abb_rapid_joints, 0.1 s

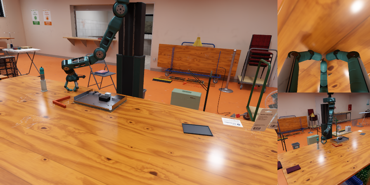R joints 55 20 58 -38 -93 -67, 238 -343 -3, -1 -1 -100, 96 27 -1, 14, tips 0 -15 136, 13 8 136, -14 8 136. Torso joints 753. Base. Camera 1257 692 494, -86 -38 -34, -41 91 5
MoveAbsJ [54.8,19.6,57.9,-37.7,-92.6,-66.9], vmax, fine, tool0;
g_MoveTo 14.5;
Set_thumb [0.0,-15.0,136.0];
Set_index [13.4,7.7,135.8];
Set_middle [-13.9,8.0,135.8];
Set_torso [753.2];
Set_base [0.0,0.0,0.0];

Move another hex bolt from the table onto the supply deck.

MoveAbsJ [55.0,19.9,57.0,-37.4,-91.9,-67.3], vmax, fine, tool0;
g_MoveTo 6.2;
Set_thumb [0.0,-11.6,137.0];
Set_index [9.4,5.8,136.8];
Set_middle [-10.0,6.1,136.7];
Set_base [0.1,0.0,0.0];
